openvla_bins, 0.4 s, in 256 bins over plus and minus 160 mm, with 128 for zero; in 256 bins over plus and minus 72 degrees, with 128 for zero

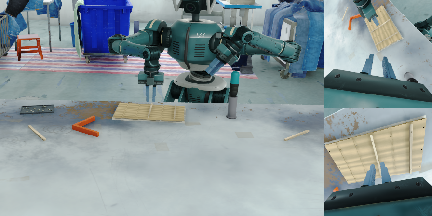R -51 -41 1900, -3 94 35, 100 5 -6, 16. L 208 -156 1806, -66 72 23, 54 24 81, 26. Base. Camera 705, 3 -94 -35

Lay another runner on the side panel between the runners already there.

128 105 120 128 128 128 37 163 124 114 162 90 108 61 128 128 128
